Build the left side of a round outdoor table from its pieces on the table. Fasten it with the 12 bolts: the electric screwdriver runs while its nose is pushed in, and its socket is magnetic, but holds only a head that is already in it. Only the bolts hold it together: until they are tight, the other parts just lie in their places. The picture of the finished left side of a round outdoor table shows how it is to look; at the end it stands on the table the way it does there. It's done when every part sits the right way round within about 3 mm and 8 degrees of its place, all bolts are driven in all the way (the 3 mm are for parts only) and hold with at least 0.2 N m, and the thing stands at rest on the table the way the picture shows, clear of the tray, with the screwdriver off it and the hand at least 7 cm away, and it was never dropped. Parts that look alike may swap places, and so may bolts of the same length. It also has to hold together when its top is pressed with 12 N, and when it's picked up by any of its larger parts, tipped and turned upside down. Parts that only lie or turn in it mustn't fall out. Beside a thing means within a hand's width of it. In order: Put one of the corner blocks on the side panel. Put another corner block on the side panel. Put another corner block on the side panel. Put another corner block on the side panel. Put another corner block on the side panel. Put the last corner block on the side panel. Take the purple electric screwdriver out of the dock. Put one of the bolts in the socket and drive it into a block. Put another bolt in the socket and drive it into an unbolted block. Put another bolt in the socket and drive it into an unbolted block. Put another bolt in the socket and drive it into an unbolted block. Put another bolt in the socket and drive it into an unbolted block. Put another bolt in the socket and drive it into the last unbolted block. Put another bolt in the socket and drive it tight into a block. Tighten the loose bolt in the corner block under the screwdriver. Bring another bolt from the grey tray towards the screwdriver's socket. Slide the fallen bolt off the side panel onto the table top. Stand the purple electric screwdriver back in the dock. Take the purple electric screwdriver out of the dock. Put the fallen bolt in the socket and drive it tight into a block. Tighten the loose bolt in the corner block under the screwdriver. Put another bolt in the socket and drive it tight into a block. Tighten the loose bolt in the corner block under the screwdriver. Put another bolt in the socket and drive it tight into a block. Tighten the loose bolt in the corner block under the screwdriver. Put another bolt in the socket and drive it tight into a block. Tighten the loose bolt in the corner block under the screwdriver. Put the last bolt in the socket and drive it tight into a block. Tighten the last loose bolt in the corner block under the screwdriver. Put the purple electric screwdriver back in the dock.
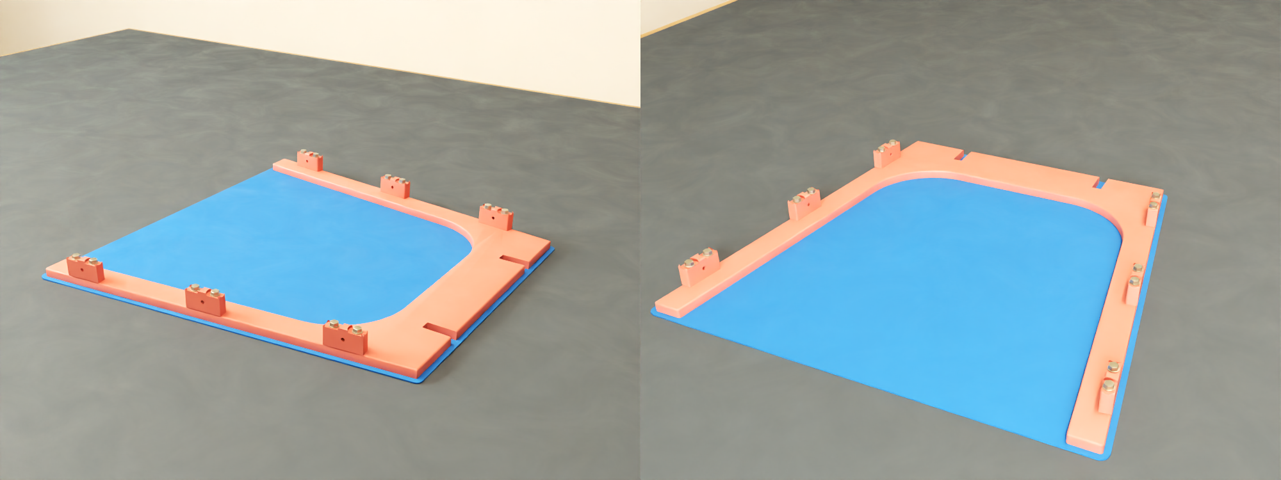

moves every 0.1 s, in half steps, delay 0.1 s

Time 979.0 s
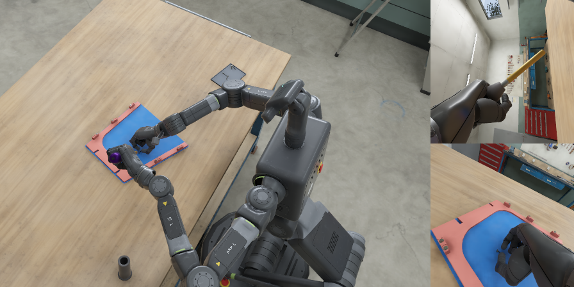C553 R474906532486597478411498546000t517536606i519558608m506543574r490540566l478539560e565864581 L452826468407537510510549413000t536437603i520464570m505466570r491470566l478471565e530832371

R503512500
R503510500
R503508500
R502498501 L504496501t498497498m500491492r498490491l500492487
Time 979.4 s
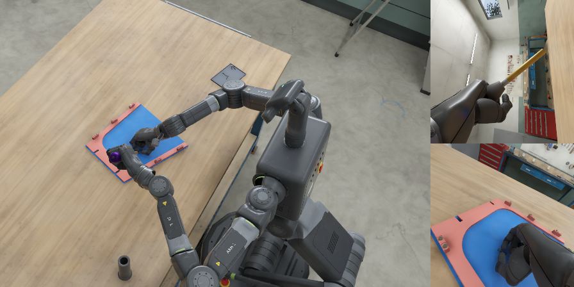C553 R474908532486597478411498546000t517536606i519558608m506543574r490540566l478539560e565864581 L452826468408537510510549413000t536441605i521461567m506462568r491466564l479468562e530832371

L500496503498500499500t499495497i500496489m500493489r498493488l501495484
L509494502500502500500m500497491r499494488l501496483
Lm500496488r499495486l500493483
L507492498i499496489m500499487r499495484l500492485
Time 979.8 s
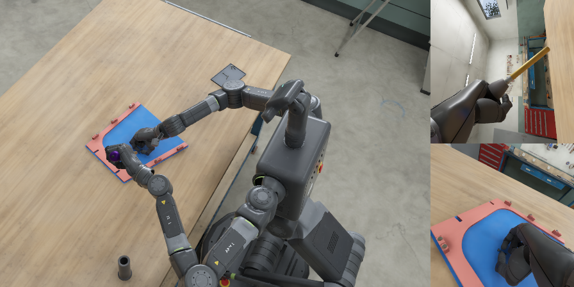C553 R474908532486597479411498546000t517536606i519558608m506543574r490540566l478539560e565864581 L451826468407537509510548413000t536438604i521460570m505458572r490461569l479467564e529832372

L496498499r499497486l500492487
L510494500500500500500i500496489m500499486r499497483l500494483
Li500496490m500501487r499498484l500494484
L496498502m500499491l501497488
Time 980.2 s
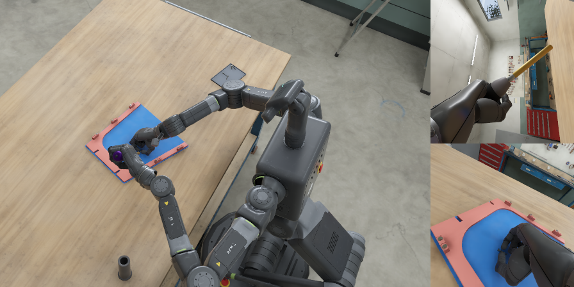C553 R474908532486597479411498546000t517536606i519558608m506543574r490540566l478539560e565864581 L453826468407534510508548413000t536437603i520460571m505460571r490463568l478464566e530832371

Li500497489m500498490r499496486
L500498500499498494500i500497490m500498492r500495489l501495487
L504496501500500500500i500498488r500497486l501496484
Lm500498489
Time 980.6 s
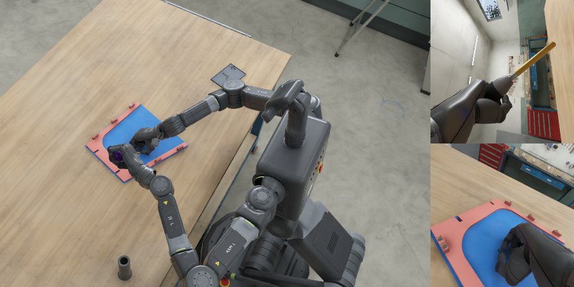C553 R474908532486597479411498546000t517536606i519558608m506543574r490540566l478539560e565864581 L452826469406534510508548413000t536439604i520460571m505461571r490464567l478465565e530832371

L499498502t499497498m500496491r499495487l500496486
Lm500496489r499496488l501496485
L493500502i500498493m500499493r499497492l501497490
L497500503i500497490m500498491r500498491
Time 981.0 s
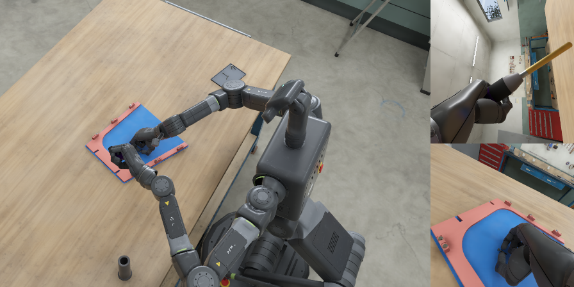C553 R474908532486597479411498546000t517536606i519558608m506543574r490540566l478539560e565864581 L452825469406533510508548413000t536438604i520461571m505462569r490464564l475462558e530832371

Ri500499500 L502496501498500499500m500498494r501498492l502499496
Rt500502499i500498499m500500498r500500498l501501498 Lr501497489l502500498
Rm500500497r500500497l501500497 Lm501497492r500499497l501501502
Ri500498499l501500497 L499496502i501496488m501498494r500500502
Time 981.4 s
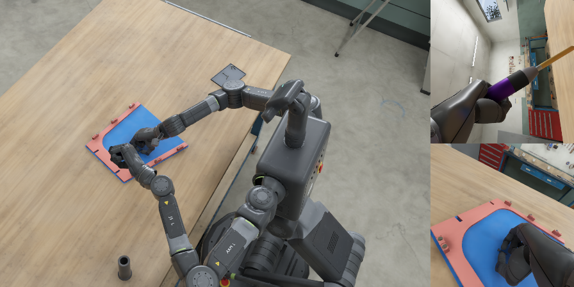C553 R474908532486597479411498546000t517536606i519558608m506543574r490540566l479539559e565864581 L453825469406533510508548413000t535437603i520460573m505461568r490462556l478462552e530832371

Rm500500497r500500497l500500498 Li501496492m500500499
Rt500502499i500498499r500501498l500501498 L502500501500500500500i500499500m500501502r500501503
Rt501504499i501497499m501500497r500500497 Li500501502m500501502
R503488500t500502499m500500499r500500499l500500499
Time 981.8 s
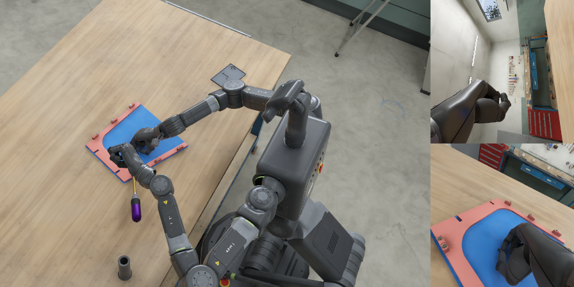C553 R474908532486597479411498546000t518538605i519555606m506543569r490541562l479540556e565864581 L452825469406533510508548413000t534435602i521457561m505460563r490462558l478463554e529832371

R503476503t500500501i500500501m500500502r500500502l500499502
R505466507t500496502i499504502m500500505r500500505l500499504
R507464513m500500505r500500505
R509468515m500500502
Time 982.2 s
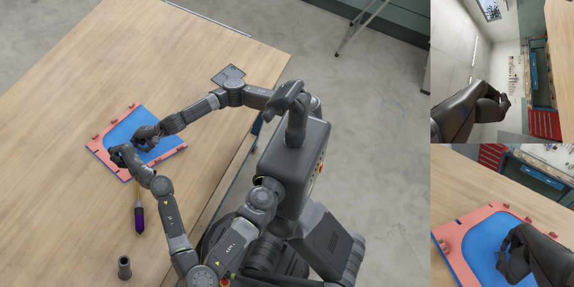C553 R474904532486597478411498546000t518538606i519556608m506543572r490540564l479539558e565863582 L452826469406533510508548413000t534435602i521458563m506460564r490462559l478463554e529832371

R508476512m500501502
R506484508
hold
R503494503
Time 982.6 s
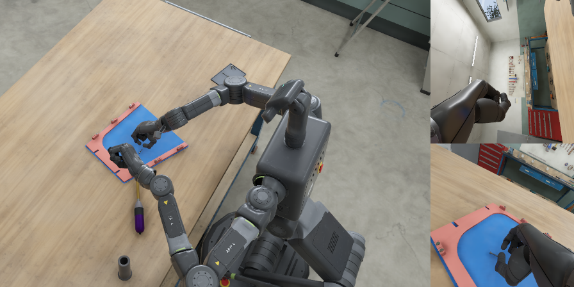C553 R475900535486597478411498546000t518536606i518558608m506544574r490540566l479539559e566861584 L452826469406533510508548413000t534435602i521458563m506460564r490462559l478463554e529832371

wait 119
Lt500500501i500502503
Lt499510510i499507520m500501509r500501503
Lt497527521i500493549m499494535r500504519l501504510
Lt488557523i502458560m499469556r498481554l500497536
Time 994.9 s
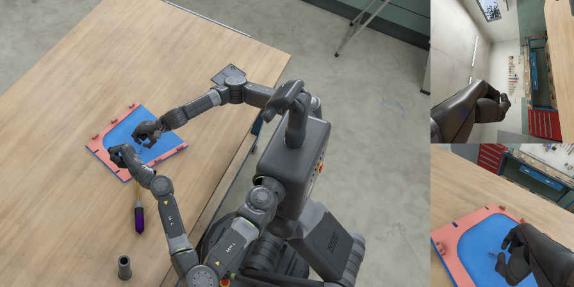C553 R475899535486597479411498546000t518536606i518558608m506544574r490540566l479539559e566861584 L452826469406533510508548413000t535437604i520461568m506460565r490463559l478463554e529832371

Lt485557514i503436544m499436551r498445560l496467553
Lt485548502i500442514m499440528r497429541l491434539
Lt490528495i499471498r499452513l491440516
Lt494514496i499488497m500485499r500481499l500466497
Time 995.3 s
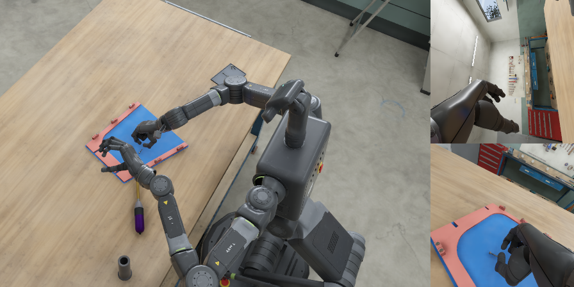C553 R475899535486597479411498546000t518536606i518558608m506544574r490540566l479539559e566861584 L452826469406533510508548413076t521498627i522406627m504408626r488419623l472436609e529832371

Lt497507498r500491498l501489495
Lm500497500l501492496
Lr500494499
Ll500495497
